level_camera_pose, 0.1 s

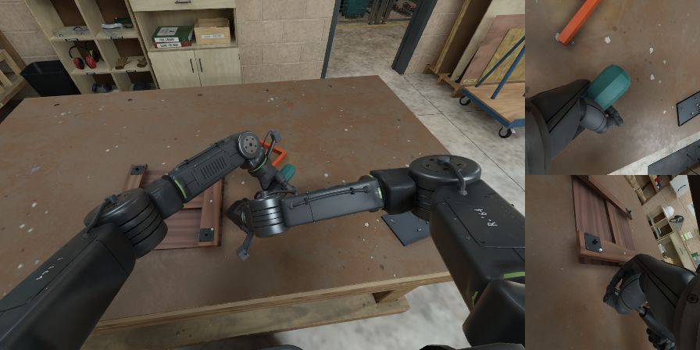R -51 554 300, 11 99 11, -76 1 65, 0, tips 17 35 90, 16 45 90, 6 37 58, -8 35 51, -17 34 46. L 89 527 385, 78 32 -54, 5 -89 -45, 0, tips 14 -39 97, 19 -20 92, 6 -34 63, -8 -32 62, -19 -31 60. Base. Camera 598, 0 76 65, 100 0 0
R487639325511599511424501565000t500500500i500500500m500500500r500500500l500500500 L522632346578532446505411455000t500500500i500500500m500500500r500500500l500500500 B500500500

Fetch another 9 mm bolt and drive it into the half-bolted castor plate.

Rt498503497i500498499 L522632346578532447506411455000t507486494i504517482m500500496r500499493l501498490
